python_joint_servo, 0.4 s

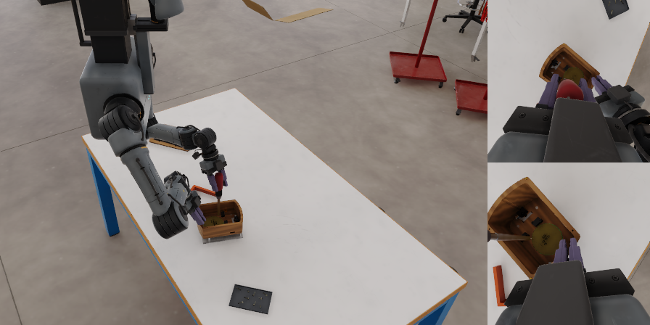R joints 36 42 -104 119 -12 -87 132, 276 -157 868, 47 -19 -86, -39 -92 0, 8. L joints -4 -2 -44 114 9 -87 -19, 355 -84 991, 26 -34 -90, -79 -61 1, 40. Torso joints 569. Base. Camera 341 -1472 2277, 6 76 -64, 100 -6 3
right.servo_j([0.631, 0.731, -1.811, 2.074, -0.207, -1.526, 2.309])
right.gripper.move(0.008)
left.servo_j([-0.075, -0.041, -0.765, 1.988, 0.161, -1.525, -0.331])
left.gripper.move(0.040)
torso.move(0.569)
base.move(0.000, 0.000, 0.000)

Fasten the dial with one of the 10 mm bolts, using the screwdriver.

right.servo_j([0.633, 0.727, -1.817, 2.063, -0.207, -1.518, 2.313])
right.gripper.move(0.009)
left.servo_j([-0.081, -0.041, -0.760, 1.988, 0.159, -1.521, -0.335])
left.gripper.move(0.000)
